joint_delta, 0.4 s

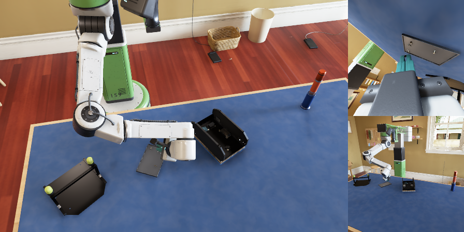R joints 14 73 -111 99 107 -94 10, 616 177 827, -62 -32 -72, 78 -32 -54, 5. Torso joints 461. Base. Camera 1301 102 1819, -65 13 -75, 19 98 0

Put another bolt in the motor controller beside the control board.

R499494522574414531300495 T502
